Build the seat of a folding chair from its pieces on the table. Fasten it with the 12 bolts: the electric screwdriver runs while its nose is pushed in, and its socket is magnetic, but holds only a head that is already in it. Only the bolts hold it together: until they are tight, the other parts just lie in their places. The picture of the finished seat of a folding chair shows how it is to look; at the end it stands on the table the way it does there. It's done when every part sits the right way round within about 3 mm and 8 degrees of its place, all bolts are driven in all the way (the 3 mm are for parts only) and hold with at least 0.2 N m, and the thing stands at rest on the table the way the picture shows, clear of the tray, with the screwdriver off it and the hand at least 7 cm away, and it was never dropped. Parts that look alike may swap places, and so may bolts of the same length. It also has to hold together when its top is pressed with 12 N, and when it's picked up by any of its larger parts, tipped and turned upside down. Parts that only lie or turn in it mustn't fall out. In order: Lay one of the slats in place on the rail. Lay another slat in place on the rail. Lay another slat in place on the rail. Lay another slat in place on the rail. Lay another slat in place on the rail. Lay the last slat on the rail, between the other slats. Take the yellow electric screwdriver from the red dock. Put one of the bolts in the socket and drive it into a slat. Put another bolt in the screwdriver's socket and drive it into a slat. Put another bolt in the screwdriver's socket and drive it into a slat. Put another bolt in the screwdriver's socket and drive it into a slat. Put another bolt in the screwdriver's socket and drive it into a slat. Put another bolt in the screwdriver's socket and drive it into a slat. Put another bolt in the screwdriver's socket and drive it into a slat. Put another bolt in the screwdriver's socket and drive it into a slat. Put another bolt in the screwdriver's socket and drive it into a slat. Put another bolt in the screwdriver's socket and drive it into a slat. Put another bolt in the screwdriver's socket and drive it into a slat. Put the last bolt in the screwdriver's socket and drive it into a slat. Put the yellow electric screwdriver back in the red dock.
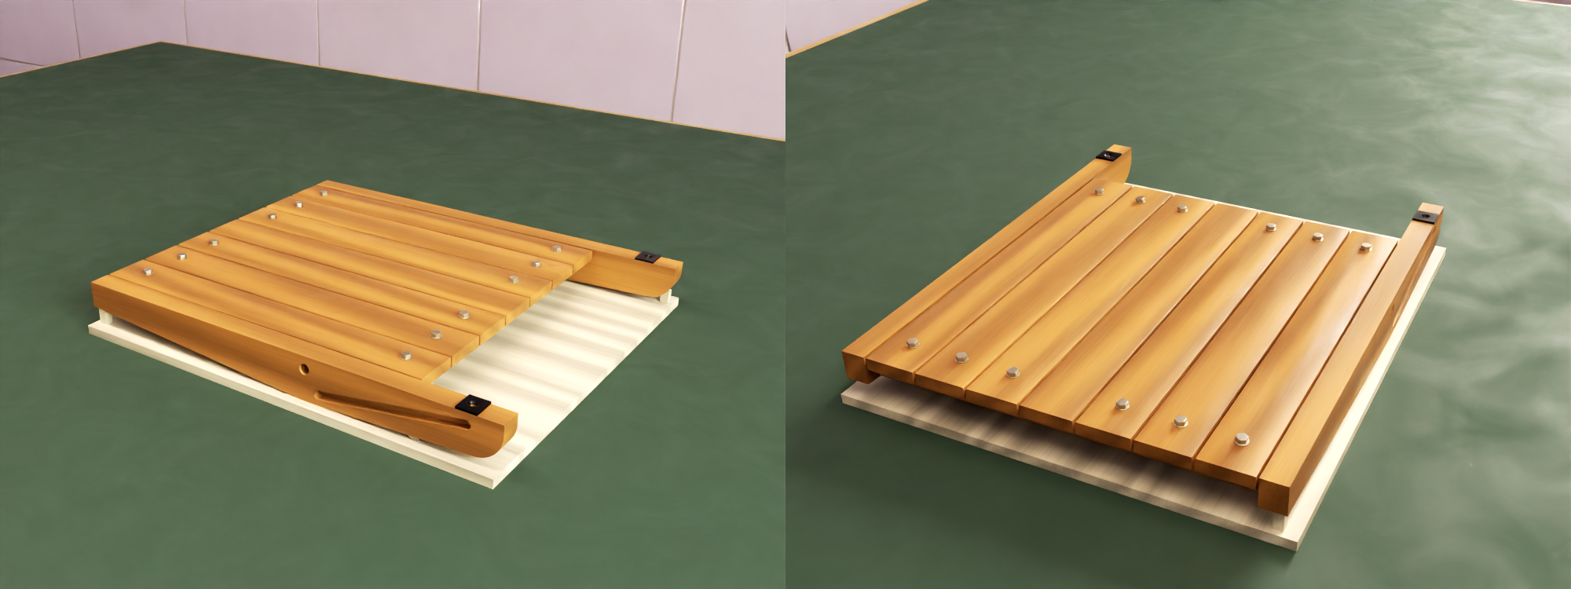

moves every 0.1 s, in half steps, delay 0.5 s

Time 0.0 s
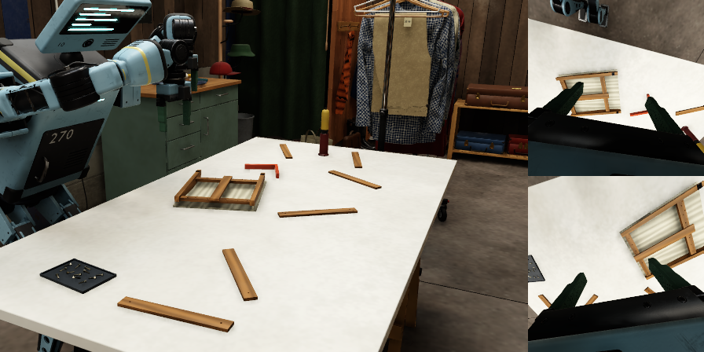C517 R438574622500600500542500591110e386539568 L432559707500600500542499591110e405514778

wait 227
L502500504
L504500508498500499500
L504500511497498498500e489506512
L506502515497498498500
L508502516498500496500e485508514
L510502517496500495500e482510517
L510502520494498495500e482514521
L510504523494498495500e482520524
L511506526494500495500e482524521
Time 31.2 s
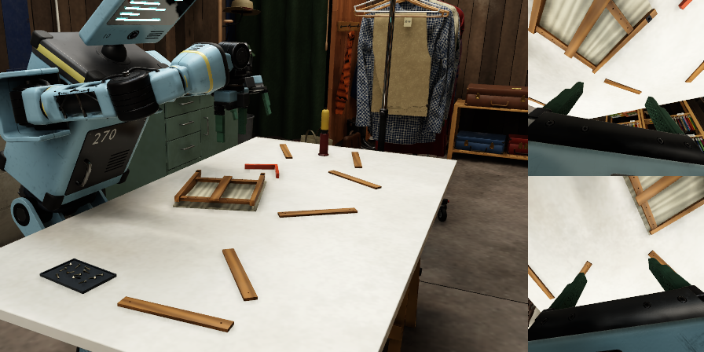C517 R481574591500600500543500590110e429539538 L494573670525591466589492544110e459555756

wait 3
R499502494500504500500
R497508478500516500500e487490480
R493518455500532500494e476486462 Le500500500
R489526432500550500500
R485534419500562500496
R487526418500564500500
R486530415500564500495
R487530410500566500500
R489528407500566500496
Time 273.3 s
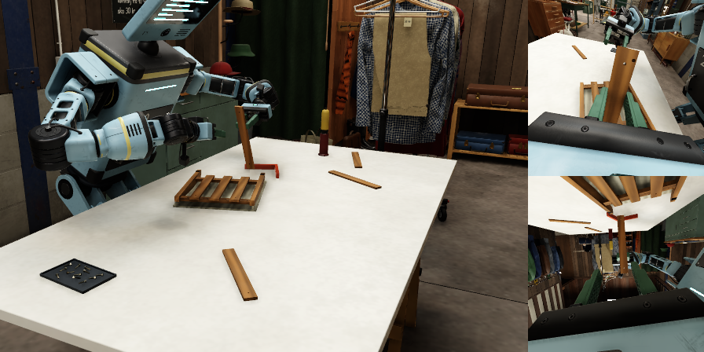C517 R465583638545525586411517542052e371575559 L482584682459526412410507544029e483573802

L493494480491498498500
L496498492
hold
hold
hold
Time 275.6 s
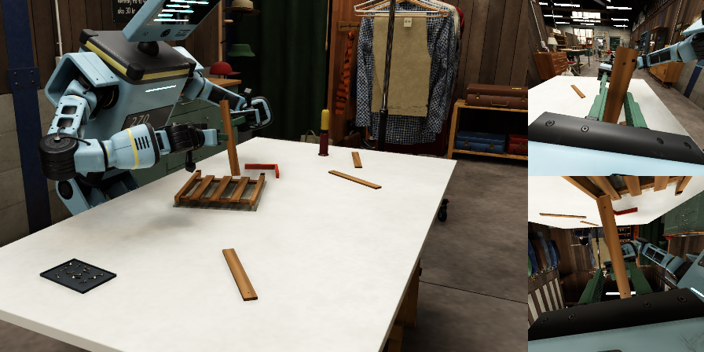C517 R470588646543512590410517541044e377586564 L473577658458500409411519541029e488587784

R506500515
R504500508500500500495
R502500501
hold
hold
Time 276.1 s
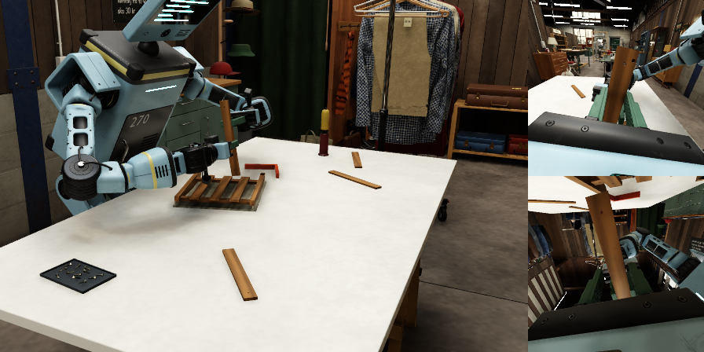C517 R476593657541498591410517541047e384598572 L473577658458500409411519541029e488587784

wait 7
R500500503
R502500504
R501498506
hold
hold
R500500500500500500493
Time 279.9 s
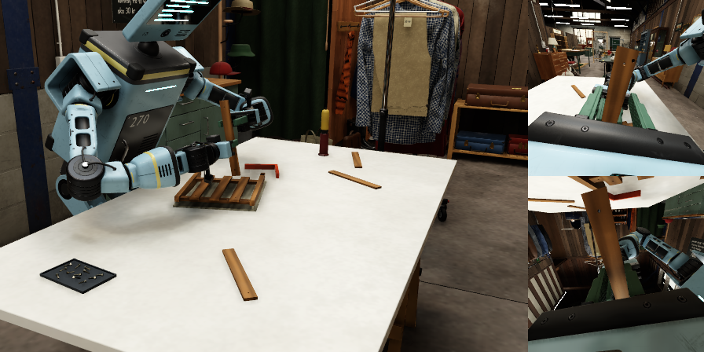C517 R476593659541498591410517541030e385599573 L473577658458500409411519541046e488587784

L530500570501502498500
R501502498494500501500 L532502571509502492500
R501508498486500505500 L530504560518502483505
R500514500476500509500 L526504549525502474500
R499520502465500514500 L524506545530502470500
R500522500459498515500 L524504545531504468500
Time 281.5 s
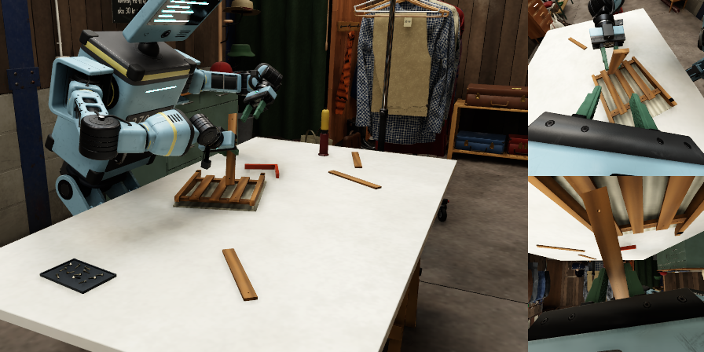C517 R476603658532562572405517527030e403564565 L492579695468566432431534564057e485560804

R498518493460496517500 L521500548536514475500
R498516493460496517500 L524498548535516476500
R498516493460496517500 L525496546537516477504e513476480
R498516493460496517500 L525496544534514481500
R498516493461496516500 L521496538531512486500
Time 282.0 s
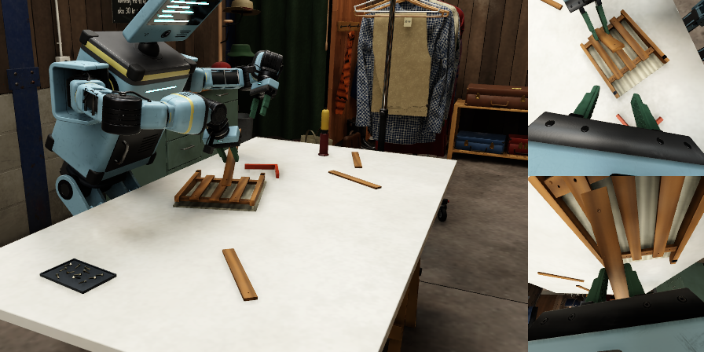C517 R476609656519588543402512518030e417552573 L498579708481590461448525582056e488554800

R498520493472498511500 L516498529523510490497
R501526496485500506500 L508498519515506494500e502484497
R500526497e509506512 L504498508508504496500
R497518500 L500498503e500496500
R500506500
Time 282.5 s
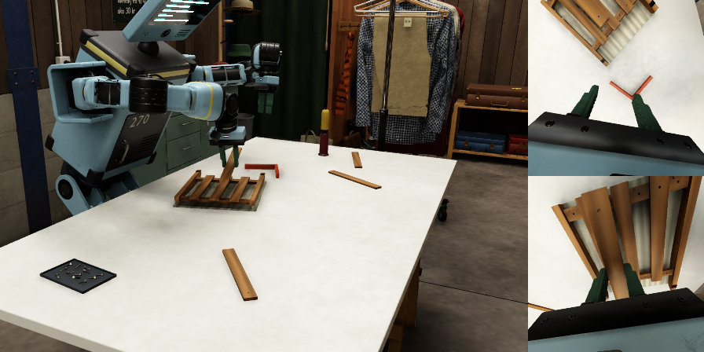C517 R476613654504599511401503512030e431543587 L504578720496599490462507592060e491549795

hold
hold
hold
hold
hold
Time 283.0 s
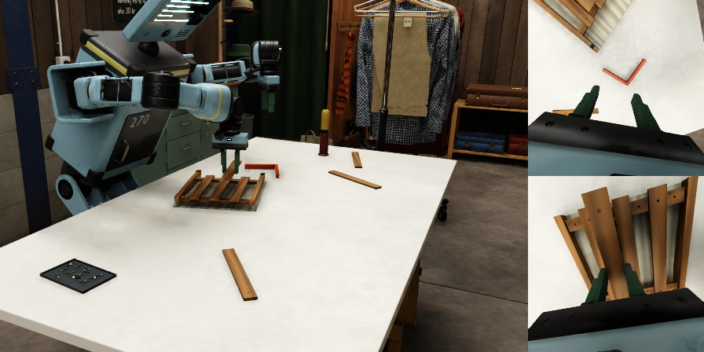C517 R475619653500600501401499512030e434545590 L506578723500600500466499594057e491547795

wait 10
R500510500
R500528503
R500542503503498500500
R502544501
R503538500503500500500
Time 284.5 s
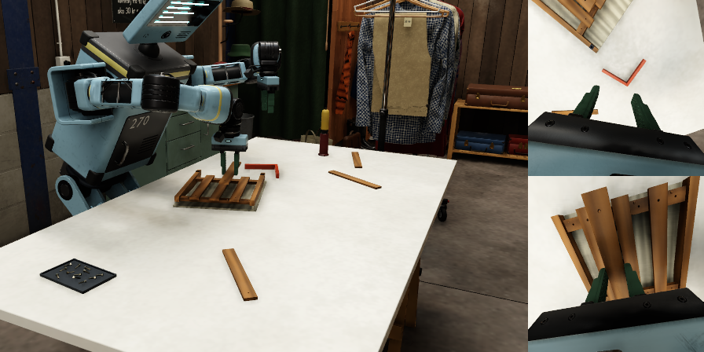C517 R475619653500600501401500512030e434545590 L506577723500600500466500594057e491547795

R503526500
R501516498
hold
R500504500
R500502500
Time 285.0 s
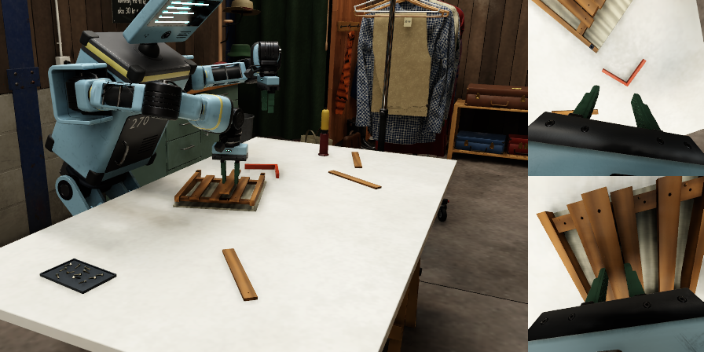C517 R476628653500600503401500511030e435551591 L506577723500600500466500594057e491547795

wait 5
R499500502
R498500503
hold
hold
hold
hold
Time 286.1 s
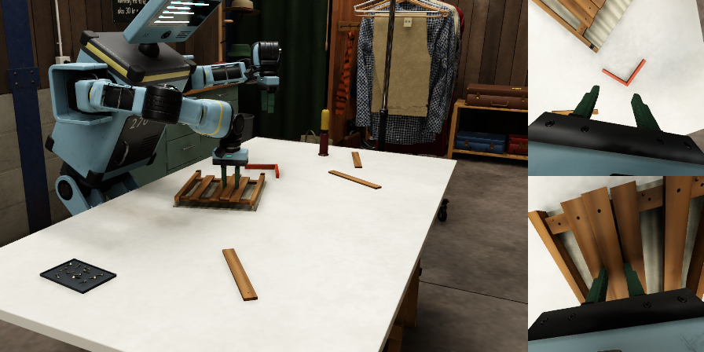C517 R476631653500600503401500511030e435552591 L506577723500600500466500594057e491547795

R500502500500500500515
R500502500500500500506
hold
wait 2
R502492501
R504480501500500500505
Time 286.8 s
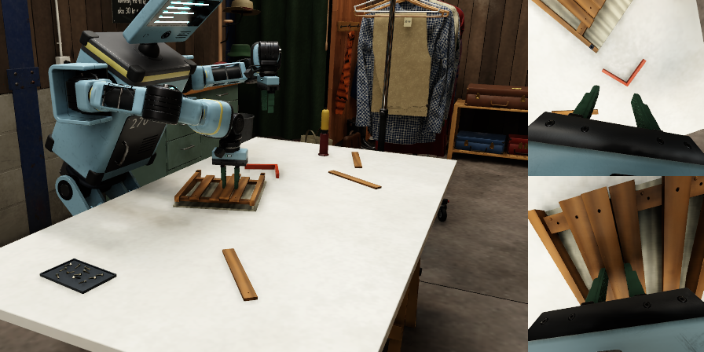C517 R476631654500600503401500511036e435552591 L506577723500600500466500594057e491547795

R503460500
R498442499500500500507
R498432499
R497434500500500500503e492458497
R499448502 Le500500500
R500466500
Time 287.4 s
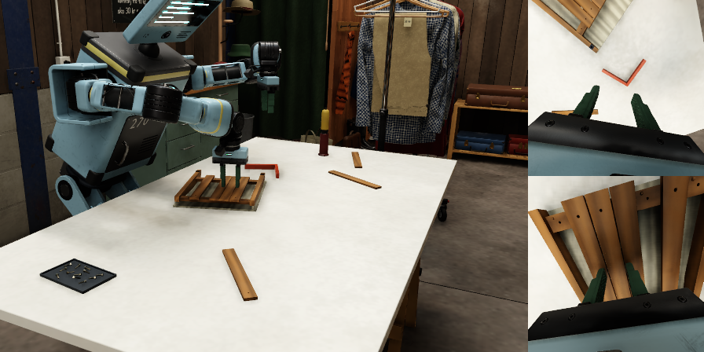C517 R476626654500600503401499511041e435550590 L506578723500600500466500594057e491547795

R498488499
hold
R500500500
hold
hold
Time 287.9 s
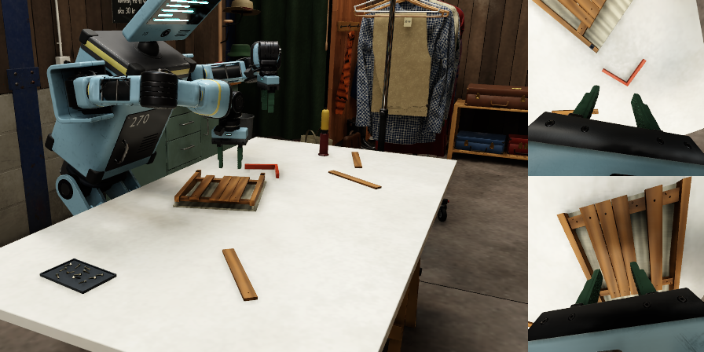C517 R475612654500600503401500511050e433542589 L506578723500600500466500594057e491547795

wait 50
B501500500
B507495500
B519487500
B530479501
B535475501
B533476501
B524482501
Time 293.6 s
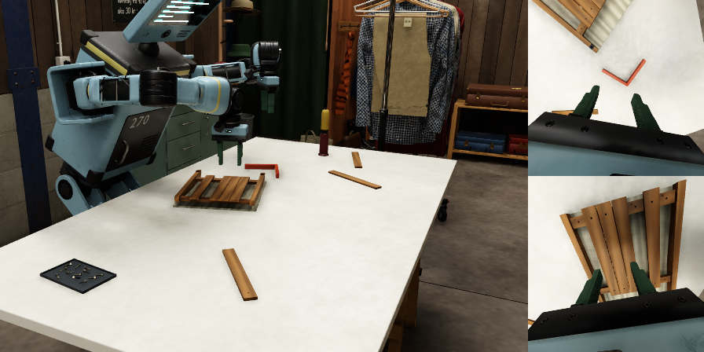C517 R476610653500600503401500511050e433542588 L506577723500600500466500594057e492547794

B512491500
hold
hold
hold
hold
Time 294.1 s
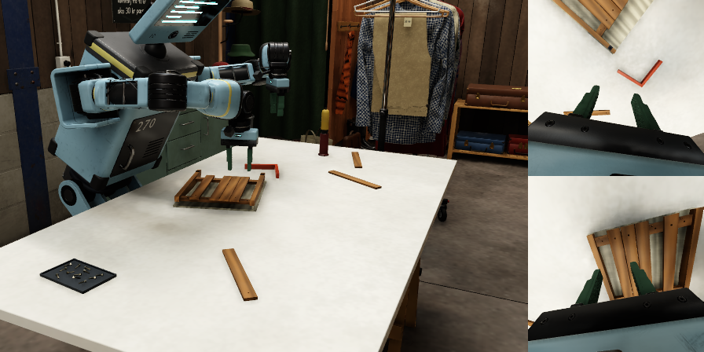C517 R486611635500600503401499511050e444542571 L517578704500600501466499594057e501547777

hold
hold
hold
hold
hold
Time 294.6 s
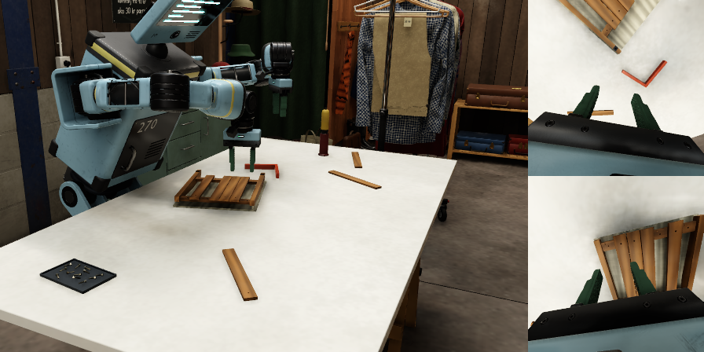C517 R486610635500600503401500511050e444542571 L516577705500600500466500594057e502547776

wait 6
R500500493500492500500
R500500477500478500500
R502500457498462499500
R504502438500444497500
R502504427500434497504
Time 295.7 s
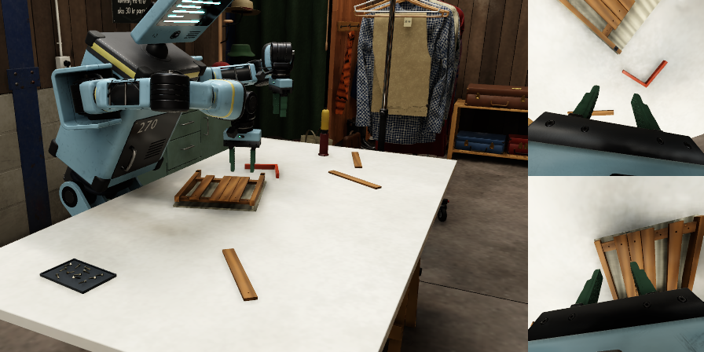C517 R486611635500600503401500510050e444542571 L516577705500600500466500594057e502547776

R502504424498432499500
R501504426498432499500
R499502424498432499497
R499502424498430499500e461500466
R499502424500430497500
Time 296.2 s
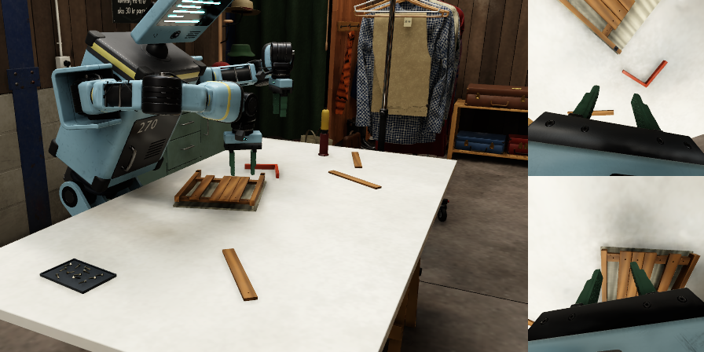C517 R487611620500600503407501464054e438543563 L516577704500600500466500594057e502547776

R499502424498430499500
R502500424498432499500
R503502425500432500500
R503502425498430499500e470502483
R503504425498430499503
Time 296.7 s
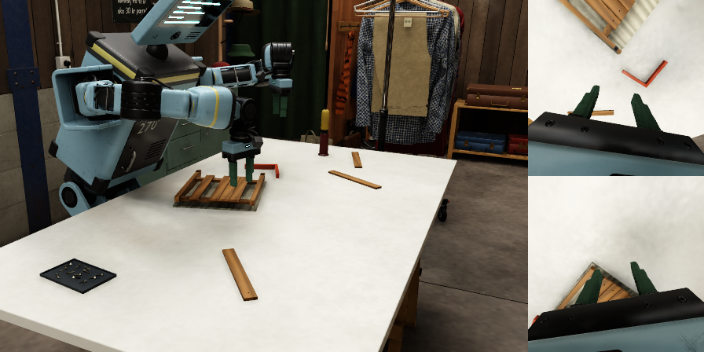C517 R487612599500600502447502415051e427545553 L516577705500600500466500594057e502548776

R505504426500430497500
R502510427500430500500
R503502422498432499500
R500502423498432499500
R499502424498430499500
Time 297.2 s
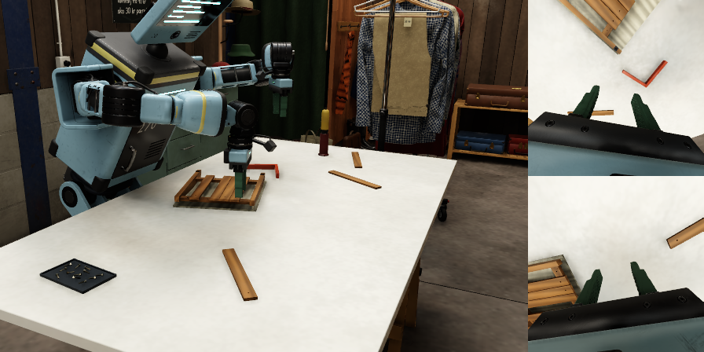C517 R488612581500600501503501400054e419546548 L517577704500600500466500594057e502546776

R501504426498430499505
R499506424498430499500
R498506426500430500500e492500497
R498506429500432500500
R501504428498432499500
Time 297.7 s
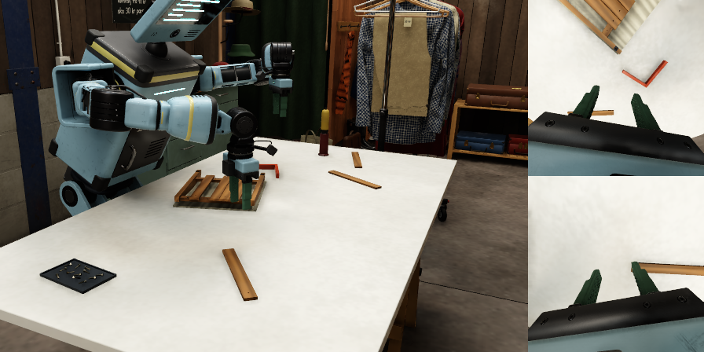C517 R488613560500600501563501422054e413549545 L516577704500600500466500594057e502546776

R501504426498430499500
R501502428498434499503
R499500437498442499500
R499500452497454500500
R500504470499470502496
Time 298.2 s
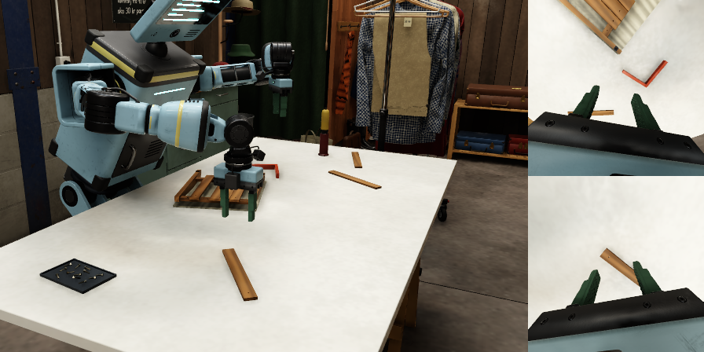C517 R488615540500600501597500476059e412550544 L516577705500600500466500594057e502546776

R501504486500484500500
hold
R500500497498498499500
hold
hold
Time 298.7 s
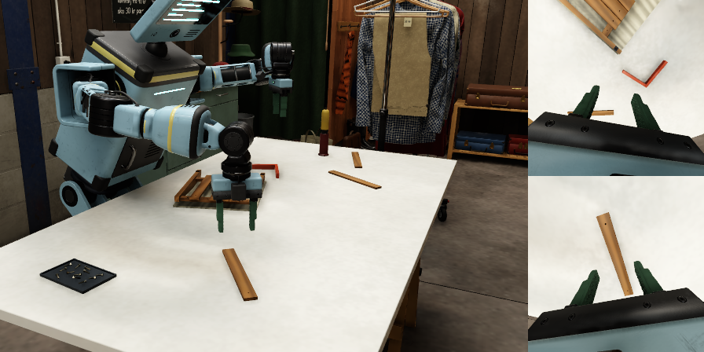C517 R488615525500600500597500524058e414552545 L516577705500600500466500594057e502546776

hold
hold
hold
hold
hold
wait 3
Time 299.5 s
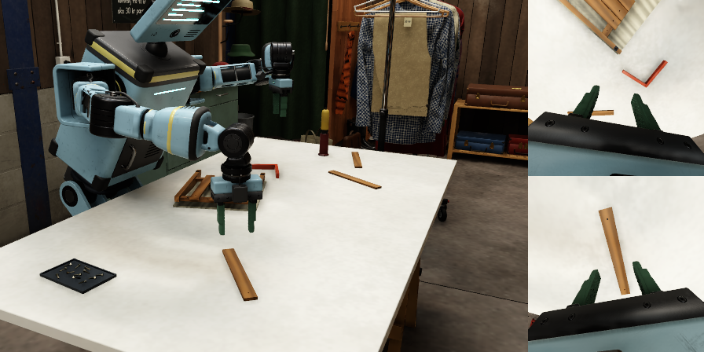C517 R488615525500600500597500526058e414552545 L516577704500600500466500594057e502546776

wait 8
R500502500500500500494
R502518501
R503542500500500500493
R504568495
R504584491502500501497
R503574492
R501552498
R499536502
R499530502
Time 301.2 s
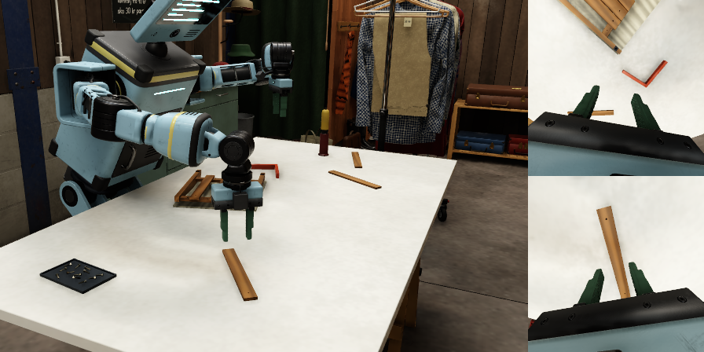C517 R489624524500600500597500526045e416556546 L516577705500600500466500594057e502546776

R499522502
R500512500
R500506500
hold
hold
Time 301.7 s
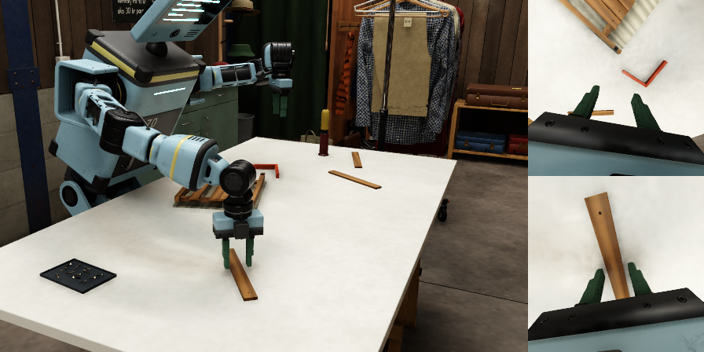C517 R489638524500600500597500526042e419563549 L516577705500600500466500594057e502546776

R500504500
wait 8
R500500500
R500498500
R499496502
R499496502500500500493
R498498499
R500500500500500500493
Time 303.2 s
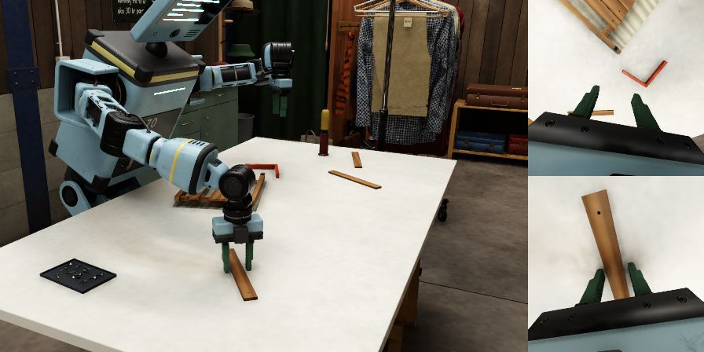C517 R489640524500600500597500526042e419564549 L516577705500600500466500594057e502546776

hold
R500500500500500500493
hold
R500498500
R500480500
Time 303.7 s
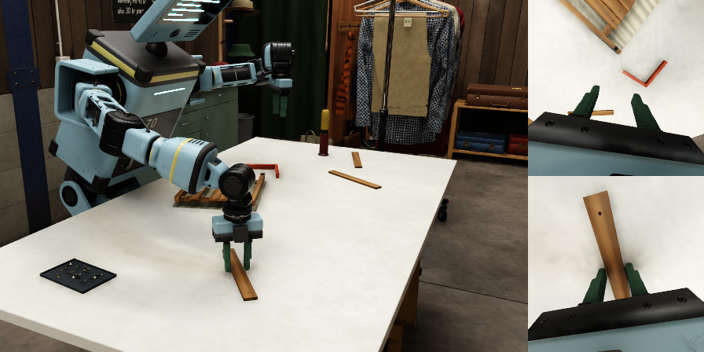C517 R489639524500600500597500526030e419563548 L516577704500600500466500594057e502546776

R502458501498500499500
R500448510488500493500
R497452520474500488500e453456470
R498458529465500484500
R499462534462500481500
R501462538460500480500
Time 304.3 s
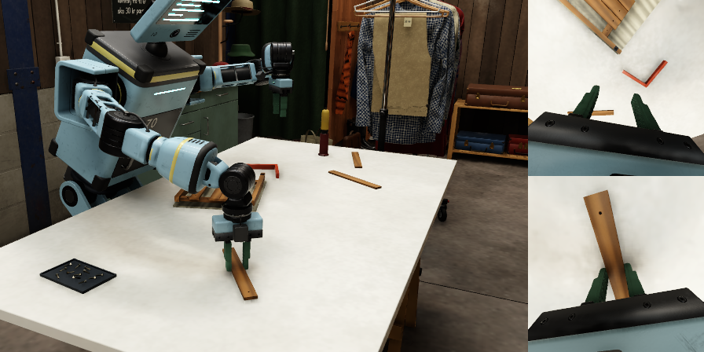C517 R489635524500600500597500526030e417561547 L517577704500600500466500594057e502546776

R503464540458500479500
R501466538458500479500
R500466537458500479500
R500462537457500481500
R500460537456500479500
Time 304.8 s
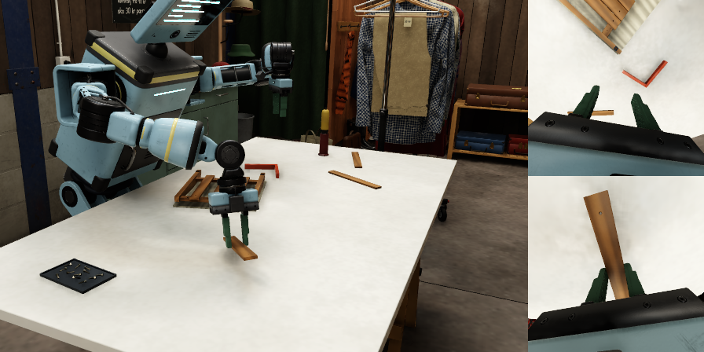C517 R489624530514595472596494527030e406552541 L516577705500600500466500594057e502547776

R499458539457500478500
R499456539458500479500
R499454542458500479500e547498520
R498456543458502479500e558490529
R497460540459502482500e562482534
